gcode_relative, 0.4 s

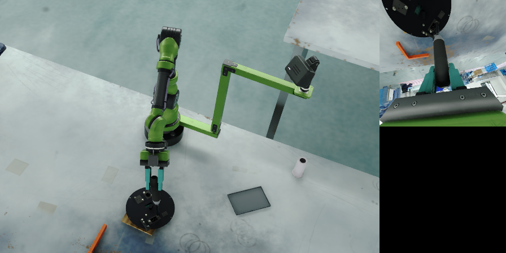R 411 135 976, 61 28 -74, -28 95 13, 31. Camera 1297 494 2383, -64 -19 -75, -37 92 9

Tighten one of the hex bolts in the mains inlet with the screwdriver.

G91 G1 X1.7 Y1.4 Z0.3 A-0.4 B0.4 C0.0 S0.4
